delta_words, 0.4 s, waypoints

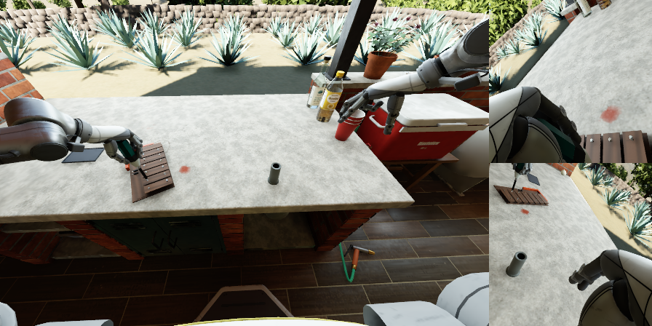R 357 269 420, 0 100 0, -79 0 61, 104, tips 9 -10 133, 26 112 135, 7 112 136, -11 43 71. L -391 394 409, -2 100 4, -50 3 -87, 25, tips 15 -29 133, 25 -67 134, 7 -72 134, -11 -67 131. Base. Camera 550, 0 72 69, 100 0 0

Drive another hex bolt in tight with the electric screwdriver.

R right 0 tipaway 0 close 1t500500501i500500500m500500500r500500499 L down 4 near 1 tipaway 0 close 15t491476491i498509497m500513494r500500500 B500500500
